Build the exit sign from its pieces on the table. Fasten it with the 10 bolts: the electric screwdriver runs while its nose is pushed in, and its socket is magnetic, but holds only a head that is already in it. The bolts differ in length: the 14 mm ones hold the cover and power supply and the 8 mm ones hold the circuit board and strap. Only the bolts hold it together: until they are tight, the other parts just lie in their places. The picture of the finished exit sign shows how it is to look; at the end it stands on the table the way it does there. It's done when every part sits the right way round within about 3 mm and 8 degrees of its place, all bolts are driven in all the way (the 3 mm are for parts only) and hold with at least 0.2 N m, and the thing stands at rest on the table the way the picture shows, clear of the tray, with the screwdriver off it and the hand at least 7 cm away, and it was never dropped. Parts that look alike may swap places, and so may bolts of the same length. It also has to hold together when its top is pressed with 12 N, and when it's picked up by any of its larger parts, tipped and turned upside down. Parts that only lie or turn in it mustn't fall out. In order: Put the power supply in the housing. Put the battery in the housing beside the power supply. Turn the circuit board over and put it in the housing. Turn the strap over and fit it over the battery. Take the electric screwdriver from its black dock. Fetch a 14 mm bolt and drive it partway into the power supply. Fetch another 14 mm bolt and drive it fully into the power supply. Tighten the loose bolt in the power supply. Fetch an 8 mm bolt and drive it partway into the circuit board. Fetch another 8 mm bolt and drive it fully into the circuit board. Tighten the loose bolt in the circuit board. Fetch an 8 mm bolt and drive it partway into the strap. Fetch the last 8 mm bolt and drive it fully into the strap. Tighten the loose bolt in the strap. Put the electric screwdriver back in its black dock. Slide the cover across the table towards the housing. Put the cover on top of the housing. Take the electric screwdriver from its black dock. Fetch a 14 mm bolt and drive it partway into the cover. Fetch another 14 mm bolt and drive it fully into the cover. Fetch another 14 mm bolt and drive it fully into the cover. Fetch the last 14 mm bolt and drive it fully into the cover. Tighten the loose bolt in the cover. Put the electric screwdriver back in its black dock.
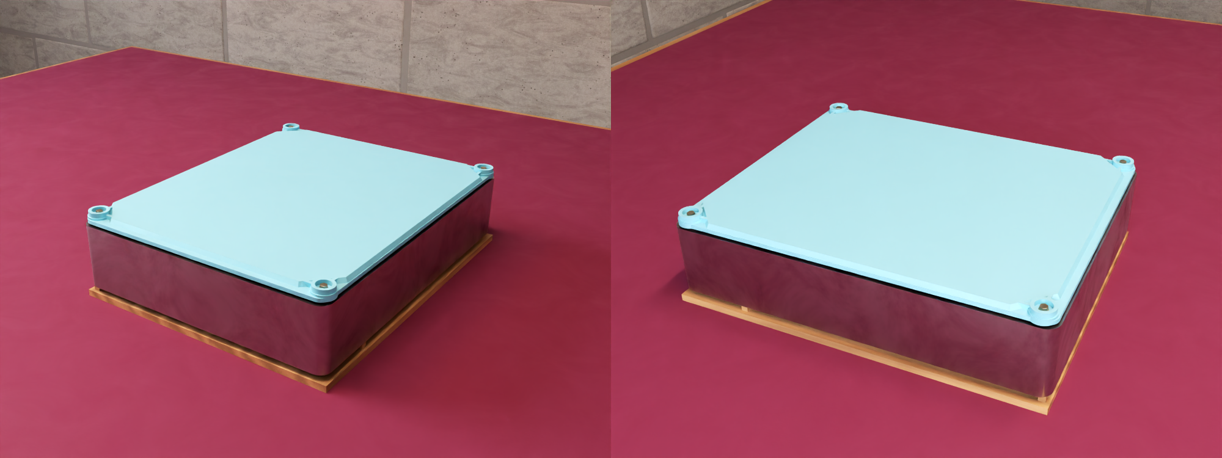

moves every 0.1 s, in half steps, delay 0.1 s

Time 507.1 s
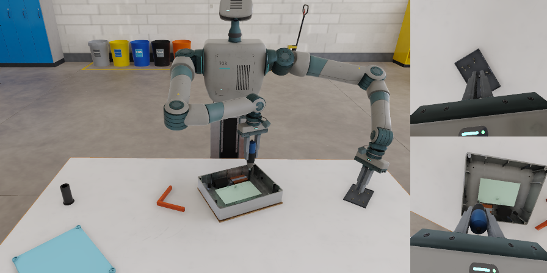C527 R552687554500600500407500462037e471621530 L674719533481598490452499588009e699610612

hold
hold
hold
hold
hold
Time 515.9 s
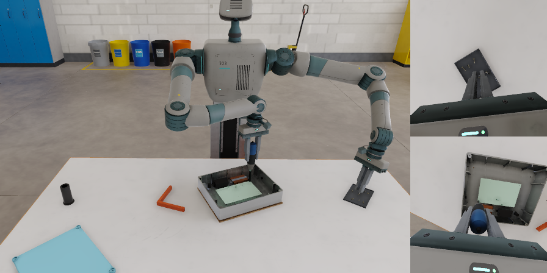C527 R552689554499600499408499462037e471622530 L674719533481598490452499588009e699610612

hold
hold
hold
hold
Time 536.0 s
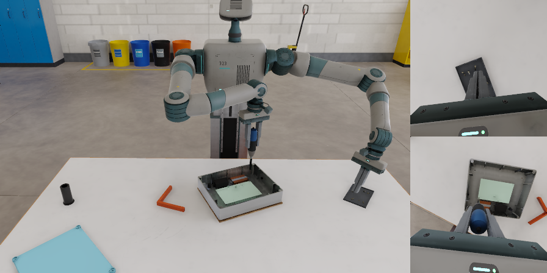C527 R553670554500600500408500461037e472612528 L666717530475596491435490575002e699611610

R522468432500490500500 L405484460529430534500
R525476426499490499500 L405482460530430532500
R526480425499488499500 L406482461533432532500
R525482426499488499500 L405482462536434532500
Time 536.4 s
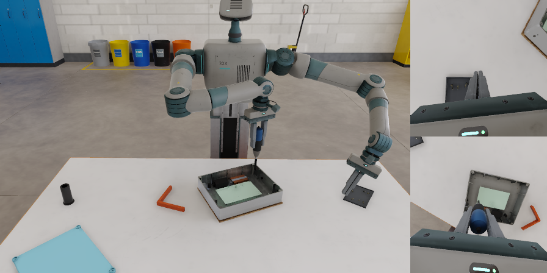C527 R557665543500600500411500455037e474607527 L651715522460591493415465540002e696617604

R525484426499488499500 L406480461540436531500
R528482426499490499500 L406480461541436529500e473530448
R529482425499490499500 L405480462544438529500
R529480425499488499500 L405482462547438529500
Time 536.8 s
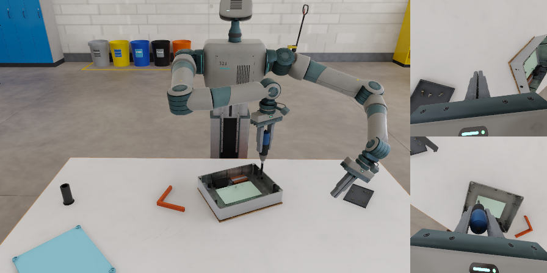C527 R562663530500600501414500449037e476604527 L635712515446584496416446496002e692623596

R528480423499488499500 L405484462550442529500
R528480423497488500500 L406484461551442528500
R525480423497490500500 L406482458553444529500
R526478425497490500500 L408482460554446528500
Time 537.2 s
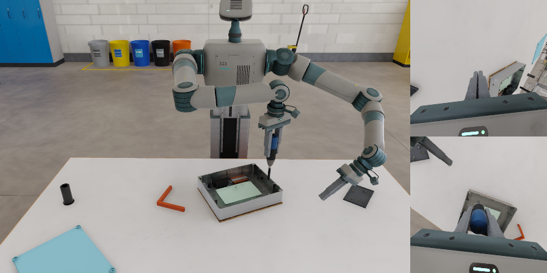C527 R567660517500600501418500443037e482601527 L620710508433574498435441453002e687628588

R526478425499488499500 L409480461557450528500
R528480426499488499500 L408478462561452526500
R525482426499488499500 L408476462562454525500e450526442
R524486431499490499500 L406476461564456526500
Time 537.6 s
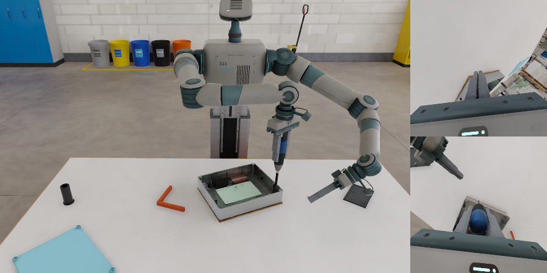C527 R572658504500600501422500438037e489598528 L604707501422563500463455419002e680634580

R517496443499492499500 L409476461565458525500
R511510460497494500500 L409478464564462524500
R506518480497496500500 L409482472554468519500
R501518493 L412488484540478514500
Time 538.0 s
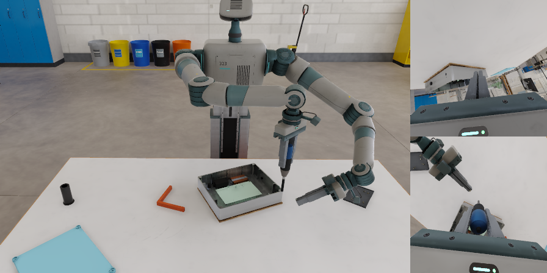C527 R575658494500600501425500434037e496596529 L590703494413550502489486402002e671638571

R500512503 L429494492523486508500
R499506504 L449496500
R499502504 L470498504
R497500503 L483498506e491498489
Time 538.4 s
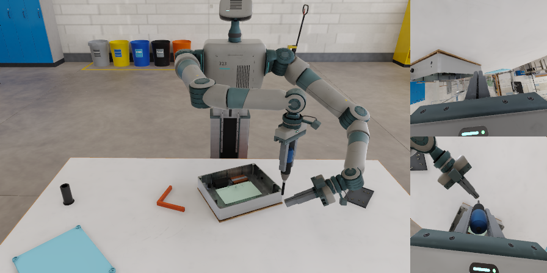C527 R575661493500600500425500434037e497598529 L578703492411545502498500400002e666642567

L492498503500500500500
hold
hold
L499498504
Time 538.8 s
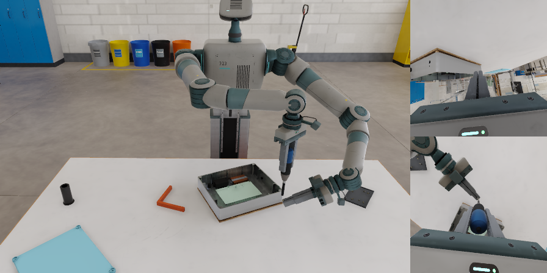C527 R575662493500600500425500434037e497598529 L577703492411545502498500400002e666641566

L499498504
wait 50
R499496504
R499500504
R500502503
R501508501
